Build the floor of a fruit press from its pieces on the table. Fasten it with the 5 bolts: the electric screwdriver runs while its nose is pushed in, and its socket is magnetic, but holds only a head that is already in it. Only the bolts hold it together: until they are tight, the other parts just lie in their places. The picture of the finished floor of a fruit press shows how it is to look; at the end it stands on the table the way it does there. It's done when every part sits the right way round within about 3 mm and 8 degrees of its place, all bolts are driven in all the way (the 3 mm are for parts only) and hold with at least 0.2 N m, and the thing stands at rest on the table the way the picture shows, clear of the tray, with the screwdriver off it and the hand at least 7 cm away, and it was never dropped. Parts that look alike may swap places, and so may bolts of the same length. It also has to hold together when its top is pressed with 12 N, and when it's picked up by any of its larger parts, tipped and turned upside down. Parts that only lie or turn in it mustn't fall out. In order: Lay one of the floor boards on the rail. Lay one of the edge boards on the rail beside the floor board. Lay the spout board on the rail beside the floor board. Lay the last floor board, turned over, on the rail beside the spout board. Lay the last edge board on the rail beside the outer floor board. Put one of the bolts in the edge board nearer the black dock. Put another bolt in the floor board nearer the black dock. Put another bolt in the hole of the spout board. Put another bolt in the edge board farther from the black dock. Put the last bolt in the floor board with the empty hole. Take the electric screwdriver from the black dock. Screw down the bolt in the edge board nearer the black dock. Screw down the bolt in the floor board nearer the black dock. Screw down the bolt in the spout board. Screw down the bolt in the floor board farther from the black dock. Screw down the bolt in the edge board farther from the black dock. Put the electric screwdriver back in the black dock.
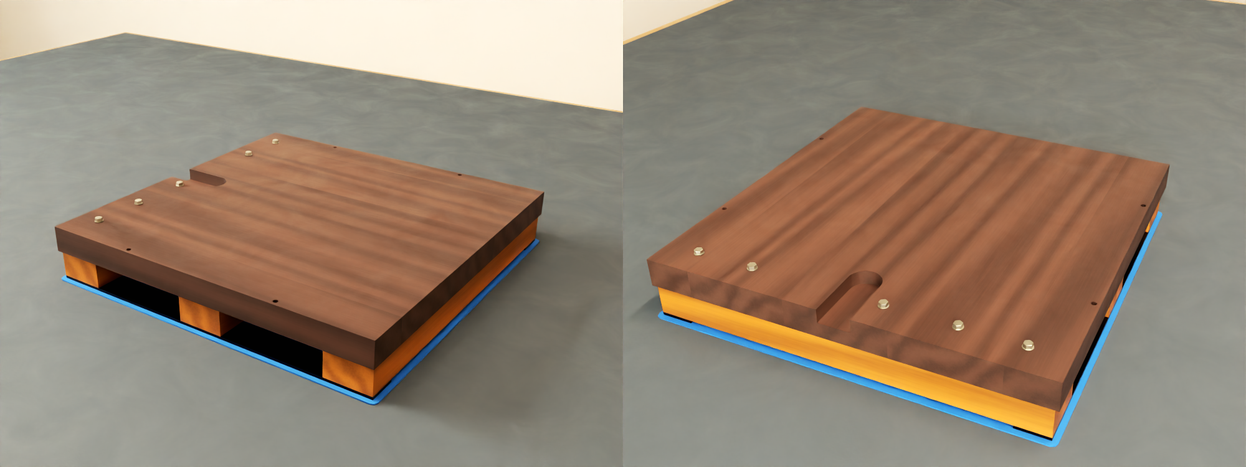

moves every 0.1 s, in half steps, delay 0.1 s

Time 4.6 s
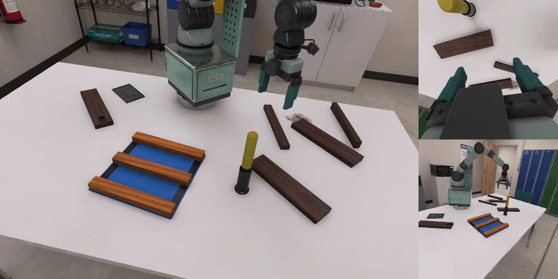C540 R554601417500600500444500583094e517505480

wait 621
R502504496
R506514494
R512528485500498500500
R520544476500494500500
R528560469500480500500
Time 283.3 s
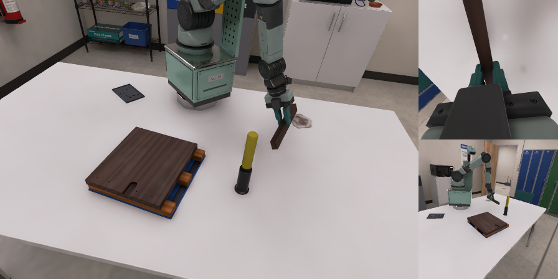C540 R583653458537591480420542542021e535522471

hold
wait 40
Re506498506
Re513496513
Re518494517
Re519496519
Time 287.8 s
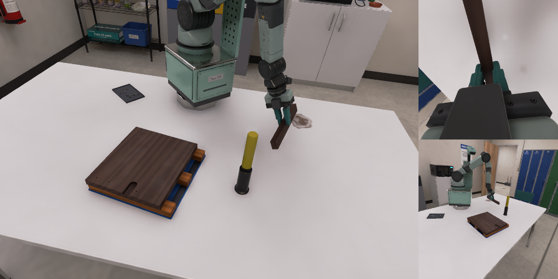C540 R583653458537591480420542542021e537522473

R494502499501500502500
R487506498503500505500
R473514498507500512500
R457520496512500519500
R446526493514500527500
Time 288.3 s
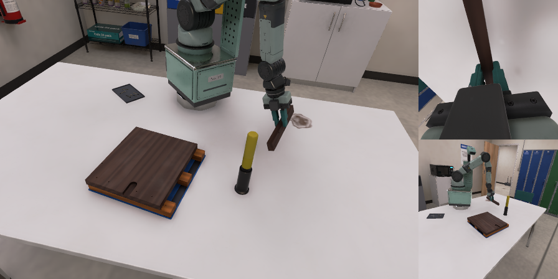C540 R577656458529594485416533544021e538522474

R438528491516500530500
R440528490515500528500
R443526491514502527500
R453522496512500523500
R468518498508500516500
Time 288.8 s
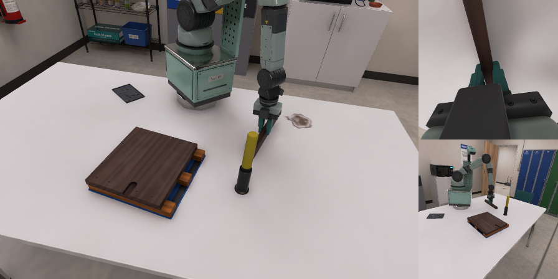C540 R562663455504600499412504547021e543526474

R483516499504500510500
R493514500503500505500
R499508498506500510500e513516499
R502502496511500521500
R507498496516500530500
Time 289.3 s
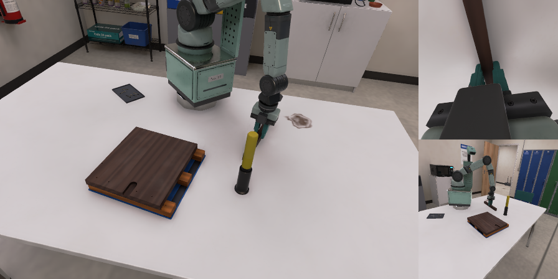C540 R560666455491600505412490547021e548531475

R508498498519500535500e539542509
R508498498520500537500e529552494
R507498496521500539500e524562485
R507498496520500537500e519568481
R508500498520500537500e518576480
